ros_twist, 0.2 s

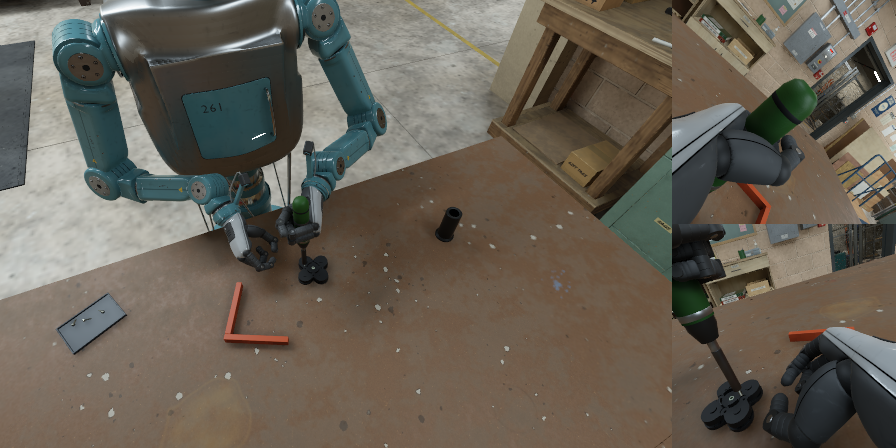R 446 -16 46, 42 71 -57, 86 -51 0, 4, tips 18 33 106, 18 61 108, 7 43 74. L 488 -26 188, 15 -99 -2, -98 -16 12, 0, tips 35 -64 103, 20 -37 68, 5 -37 67. Base. Camera 893 -102 744, -54 28 -79, 43 90 3

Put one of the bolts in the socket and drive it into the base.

right_twist: {linear: {x: 0.000, y: 0.000, z: 0.000}, angular: {x: 0.00, y: 0.00, z: 0.00}}
right_gripper: {position: 0.004}
right_thumb: {thumb_x: 0.000, thumb_y: 0.000, thumb_z: 0.000}
right_index: {index_x: 0.000, index_y: 0.000, index_z: 0.000}
right_middle: {middle_x: 0.000, middle_y: 0.000, middle_z: 0.000}
left_twist: {linear: {x: 0.001, y: 0.000, z: -0.003}, angular: {x: 0.00, y: 0.00, z: 0.00}}
left_gripper: {position: 0.000}
left_thumb: {thumb_x: 0.000, thumb_y: 0.000, thumb_z: 0.000}
left_index: {index_x: 0.000, index_y: 0.000, index_z: 0.000}
left_middle: {middle_x: 0.000, middle_y: 0.000, middle_z: 0.000}
cmd_vel: {linear: {x: 0.000, y: 0.000}, angular: {z: 0.00}}
